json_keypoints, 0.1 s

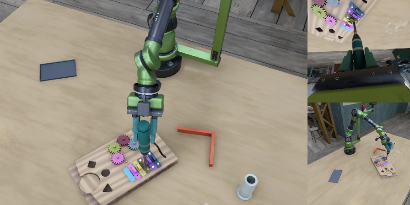R 482 159 205, 52 19 -84, -30 95 3, 36. Camera 936 397 993, -57 -26 -78, -42 91 0
{"arm": {"points": [419.7, 135.8, 305.7, 489.9, 131.9, 204.5, 473.2, 185.4, 206.4]}}

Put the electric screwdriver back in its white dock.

{"arm": {"points": [422.6, 141.8, 303.6, 486.5, 155.4, 202.5, 480.6, 174.5, 203.3]}}
